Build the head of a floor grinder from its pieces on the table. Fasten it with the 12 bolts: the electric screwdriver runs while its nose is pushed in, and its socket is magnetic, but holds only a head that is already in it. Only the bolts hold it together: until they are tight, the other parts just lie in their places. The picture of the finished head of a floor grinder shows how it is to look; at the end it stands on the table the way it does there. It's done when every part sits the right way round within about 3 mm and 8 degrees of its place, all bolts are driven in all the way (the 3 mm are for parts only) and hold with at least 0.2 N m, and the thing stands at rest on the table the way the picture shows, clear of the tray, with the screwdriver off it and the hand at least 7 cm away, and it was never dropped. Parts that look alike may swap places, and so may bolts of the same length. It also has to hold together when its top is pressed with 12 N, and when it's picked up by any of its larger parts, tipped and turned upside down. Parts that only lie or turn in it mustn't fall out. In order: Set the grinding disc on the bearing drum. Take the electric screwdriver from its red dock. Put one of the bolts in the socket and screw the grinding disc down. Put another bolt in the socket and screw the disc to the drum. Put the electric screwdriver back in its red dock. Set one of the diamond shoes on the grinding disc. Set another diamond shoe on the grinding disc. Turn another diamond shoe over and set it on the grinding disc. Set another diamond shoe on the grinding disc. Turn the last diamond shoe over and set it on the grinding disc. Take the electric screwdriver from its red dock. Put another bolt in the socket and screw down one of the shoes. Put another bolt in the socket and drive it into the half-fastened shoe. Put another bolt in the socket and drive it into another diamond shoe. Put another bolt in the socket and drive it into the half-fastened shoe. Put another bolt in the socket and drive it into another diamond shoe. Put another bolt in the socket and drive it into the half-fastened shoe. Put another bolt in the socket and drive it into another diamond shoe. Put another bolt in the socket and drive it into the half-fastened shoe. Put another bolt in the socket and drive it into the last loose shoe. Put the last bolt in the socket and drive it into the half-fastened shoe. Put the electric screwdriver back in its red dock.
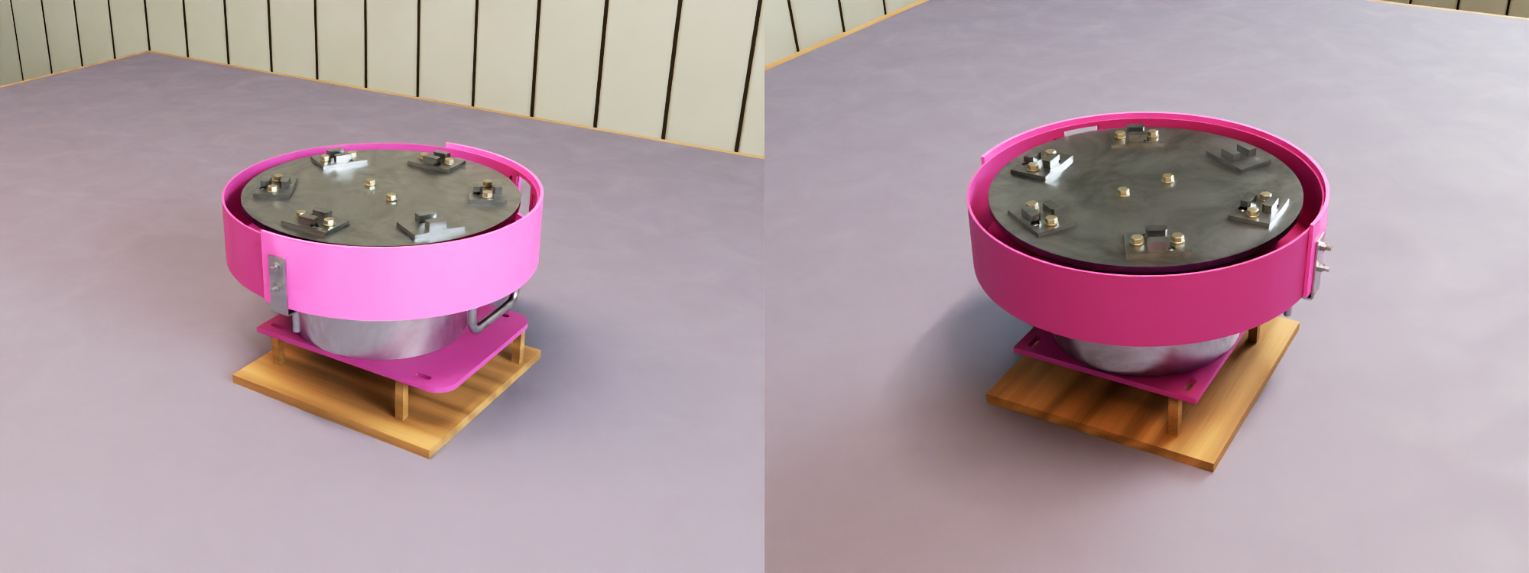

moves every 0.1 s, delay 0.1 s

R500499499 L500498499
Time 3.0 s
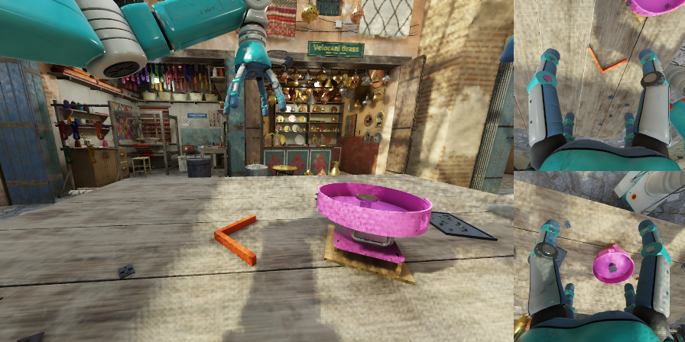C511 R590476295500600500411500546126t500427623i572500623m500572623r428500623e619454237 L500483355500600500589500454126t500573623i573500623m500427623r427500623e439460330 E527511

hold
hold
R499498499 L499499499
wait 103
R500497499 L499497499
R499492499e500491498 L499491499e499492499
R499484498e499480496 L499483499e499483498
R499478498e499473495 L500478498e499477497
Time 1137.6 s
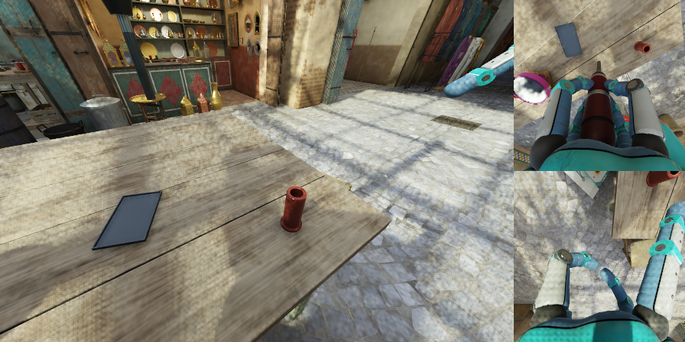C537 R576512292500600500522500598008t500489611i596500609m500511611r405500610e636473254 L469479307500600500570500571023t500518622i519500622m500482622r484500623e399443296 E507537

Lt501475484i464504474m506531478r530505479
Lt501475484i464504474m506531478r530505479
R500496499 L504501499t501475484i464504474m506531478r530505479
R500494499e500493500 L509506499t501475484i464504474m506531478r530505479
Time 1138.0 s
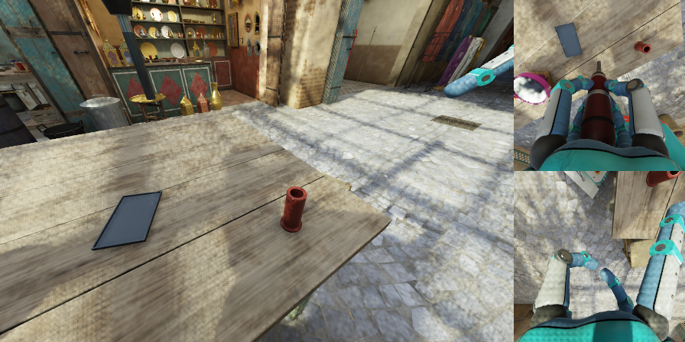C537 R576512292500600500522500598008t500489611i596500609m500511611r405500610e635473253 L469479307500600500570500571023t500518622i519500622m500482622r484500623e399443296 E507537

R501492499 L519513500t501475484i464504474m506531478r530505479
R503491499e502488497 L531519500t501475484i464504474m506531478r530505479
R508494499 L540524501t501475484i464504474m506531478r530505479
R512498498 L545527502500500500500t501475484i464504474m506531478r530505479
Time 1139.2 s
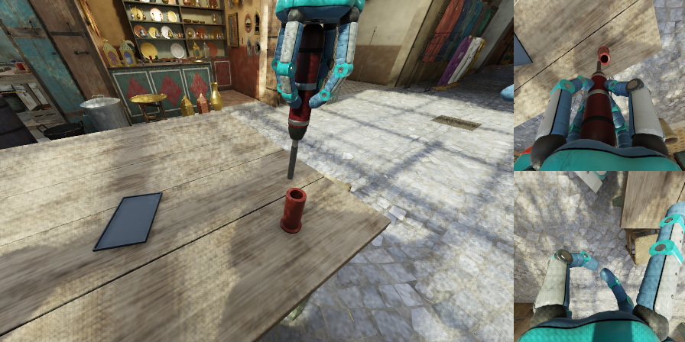C537 R590513291500600500522500598008t500489611i596500609m500511611r405500610e642468241 L519515310499600499570501571023t500518622i519500622m500482622r484500623e445460306 E507537

R503498499 L510504500t501475484i464504474m506531478r530505479
Lt501475484i464504474m506531478r530505479
Lt501475484i464504474m506531478r530505479
L499497499t501475484i464504474m506531478r530505479
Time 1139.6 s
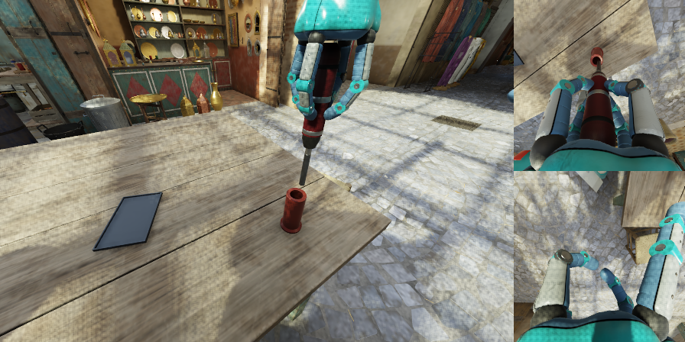C537 R592513291500600500522500598008t500489611i596500609m500511611r405500610e643468240 L523518310500600499570501571023t500518622i519500622m500482622r484500623e451462305 E507537

Lt501475484i464504474m506531478r530505479
Lt501475484i464504474m506531478r530505479
Lt501475484i464504474m506531478r530505479
Lt501475484i464504474m506531478r530505479
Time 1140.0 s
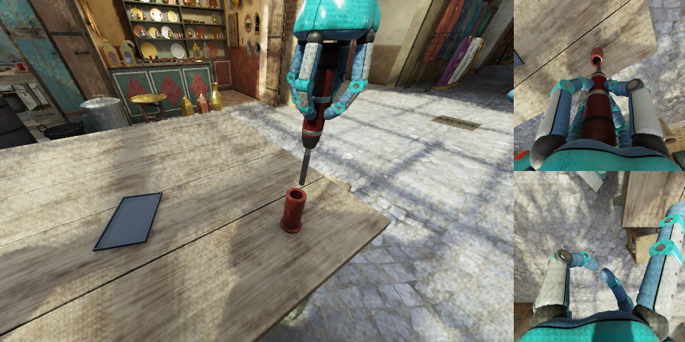C537 R592513291500600500522500598008t500489611i596500609m500511611r405500610e643468240 L523518310500600499570501571023t500518622i519500622m500482622r484500623e451462305 E507537

Lt501475484i464504474m506531478r530505479
Lt501475484i464504474m506531478r530505479
Lt501475484i464504474m506531478r530505479
Lt501475484i464504474m506531478r530505479
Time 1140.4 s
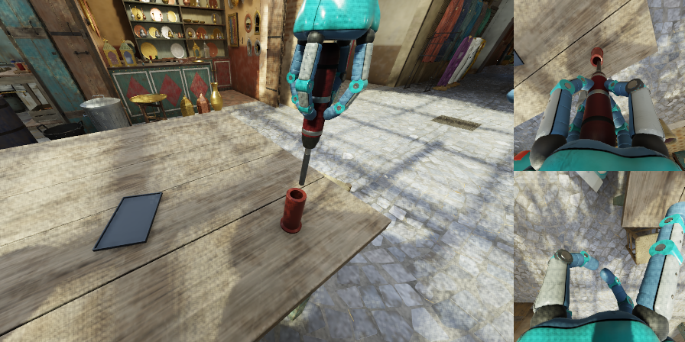C537 R592513291500600500522500598008t500489611i596500609m500511611r405500610e643468240 L523518310500600499570501571023t500518622i519500622m500482622r484500623e451462305 E507537

Lt501475484i464504474m506531478r530505479
L499500498t501475484i464504474m506531478r530505479
L497505497t501475484i464504474m506531478r530505479
L495513496t501475484i464504474m506531479r530505479
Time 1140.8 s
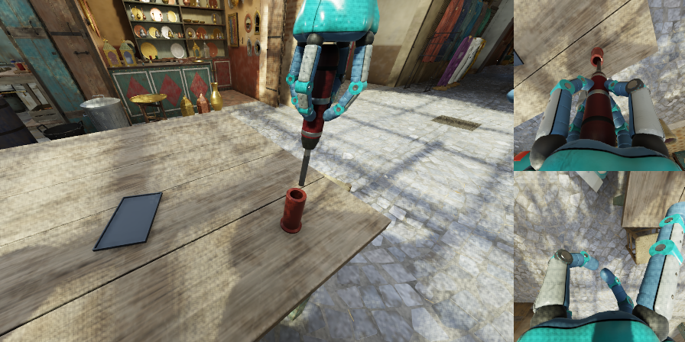C537 R592513291500600500522500598008t500489611i596500609m500511611r405500610e643468240 L523519310500600499570501571023t500518622i519500622m500482622r484500623e451462305 E507537

L495520496t501475484i464504474m506531479r530505479
L497525496t501475484i464504474m506531478r530505478
L499527497t501475484i464504474m506531478r530505478
L500527498t501475484i464504474m506531478r530505478
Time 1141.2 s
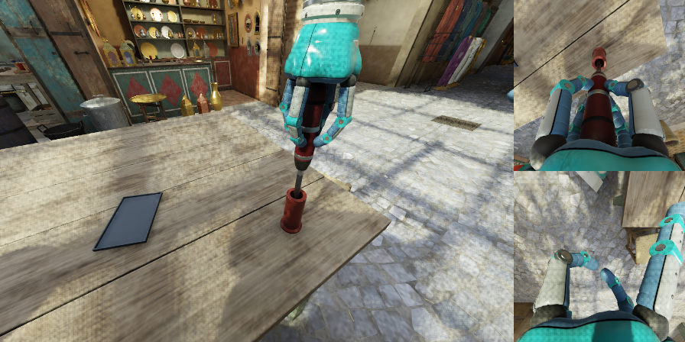C537 R592513291500600500522500598008t500489611i596500609m500511611r405500610e643468240 L521529309500600499570501571023t500518622i519500622m500482622r484500622e449467306 E507537

L499525499t501475484i465505474m506531478r530505479
L499519500t501475484i465505474m506531478r530505479
L500511499t501475484i464505474m506531478r530505479
L500505499t501475484i464504474m506531479r530505479
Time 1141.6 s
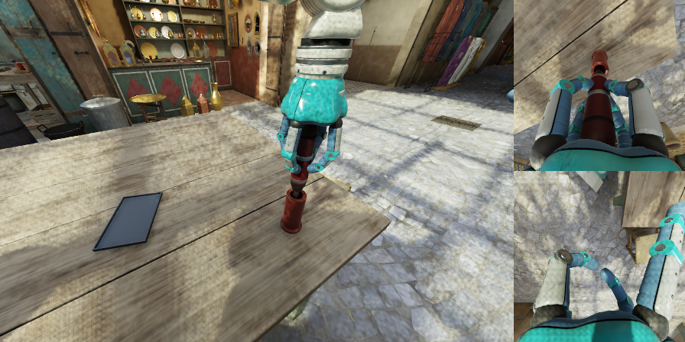C537 R592513291500600500522500598008t500489611i596500609m500511611r405500610e643468240 L521540309500600499570501571023t500518622i519500622m500482622r484500622e449474305 E507537

Lt501475484i464505474m506531479r530505479
Lt501475484i465505474m506531478r530505479
Lt501475484i465505474m506531478r530505479
Lt501475484i464505474m506531478r530505479
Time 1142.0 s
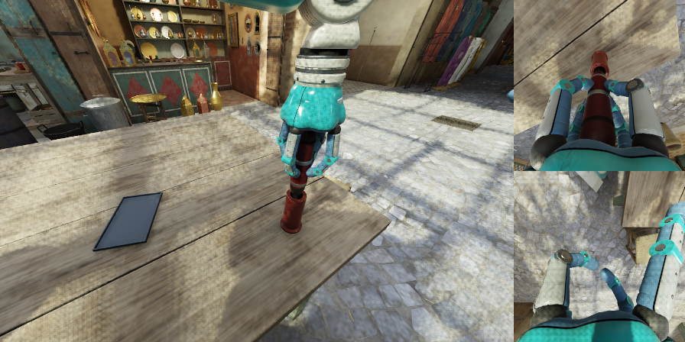C537 R592513291500600500522500598008t500489611i596500609m500511611r405500610e643468240 L521541309500600499570501571023t500518622i519500622m500482622r484500622e450475305 E507537

Lt501475484i464505474m506531479r530505479
Lt501475484i464505474m506531479r530505479
Lt501475484i465505474m506531478r530505479
Lt501475484i465505474m506531478r530505479
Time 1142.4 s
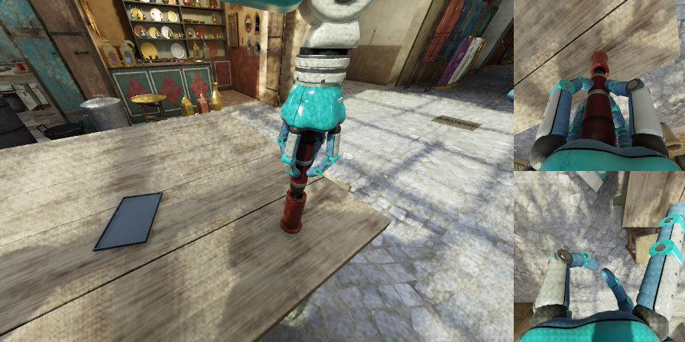C537 R592513291500600500522500598008t500489611i596500609m500511611r405500610e643468240 L521541309500600499570501571023t500518622i519500622m500482622r484500622e450475305 E507537

L500498499t501475484i464505474m506531478r530505479
L501500499t501475484i464505474m506531479r530505479
L501501499t501475484i464505474m506531479r530505479
L501501499t501475484i465505474m506531478r530505478
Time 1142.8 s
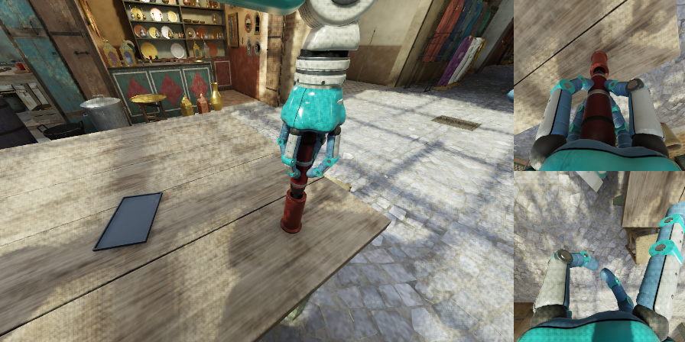C537 R592513291500600500522500598008t500489611i596500609m500511611r405500610e643468240 L521542309500600499570501571023t500518622i519500622m500482622r484500622e450475305 E507537

L500502499t501475484i465505474m506531478r530505479
L500503499t501475484i464505474m506531478r530505479
L500503499t501475484i464505474m506531479r530505479
L500503499t501475484i464505474m506531478r530505478
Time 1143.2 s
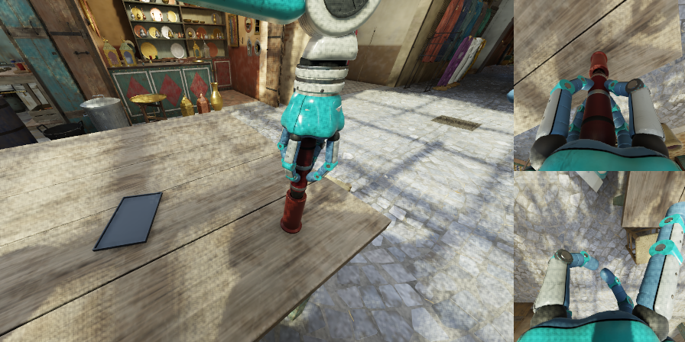C537 R592513291500600500522500598008t500489611i596500609m500511611r405500610e643468240 L522544309500600499570501571023t500518622i519500622m500482622r484500622e450477305 E507537

L500503499t501475484i465505474m506531478r530505478
L500503499t501475484i465505474m506531478r530505478
L499502499t501475485i465505475m506531479r530505479
L499501499t501476485i465505475m506531478r530505479
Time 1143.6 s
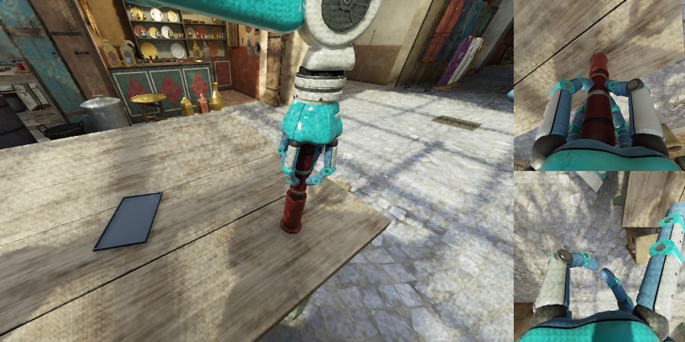C537 R592513291500600500522500598008t500489611i596500609m500511611r405500610e643468240 L522546309500600499570500571023t500518622i519500622m500482622r484500622e451478305 E507537

Lt501476485i465505475m506531478r530505478
L500498499t501476485i465505475m506531478r530505478
Lt501476485i465505475m506531478r530505478
Lt501475484i465505475m506531478r530505478
